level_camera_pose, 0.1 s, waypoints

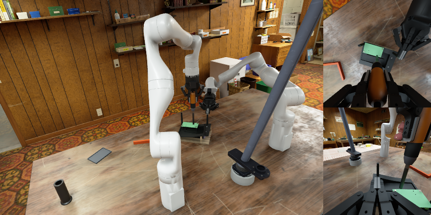R 230 568 1055, -29 21 -93, -95 0 30, 0. L 137 464 1029, 1 100 0, 100 -1 -5, 30. Camera 708, -4 44 90, 100 9 0
R557642514471521407405500530000 L534616507501600500600499495030

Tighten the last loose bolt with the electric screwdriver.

R557643514470523407405500531000 L524615512500600500600500497000
